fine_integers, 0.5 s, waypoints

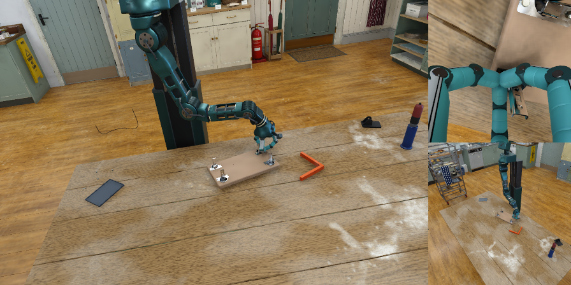R 102 440 30, 0 0 -100, 25 -97 0, 0, tips 0 -8 136, 7 4 136, -8 4 137. Base. Camera 1237 426 870, -81 -16 -56, -12 99 -11
10188,44047,2988,31157,4022,19,0,0,-798,13623,687,397,13604,-778,450,13658,0,0,0

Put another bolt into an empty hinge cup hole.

10187,44057,2778,31159,4020,16,0,0,-895,13617,788,397,13602,-880,450,13658,-7,-2,-2
